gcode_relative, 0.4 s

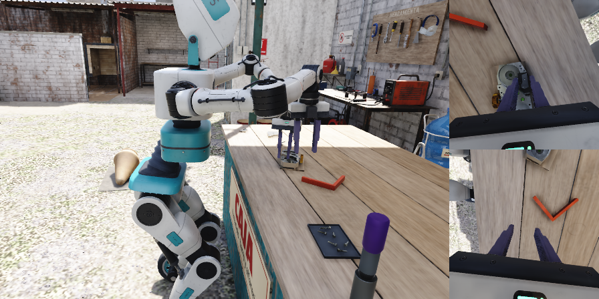R 478 -185 166, 5 1 -100, 100 2 5, 53. L 467 83 46, -5 -19 -98, -97 24 0, 29. Base. Camera 166 -1172 479, 2 95 -31, 100 -2 3

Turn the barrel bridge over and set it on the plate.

T2 G91 G1 X0.0 Y0.0 Z2.5 A0.0 B0.0 C0.0 S24.7
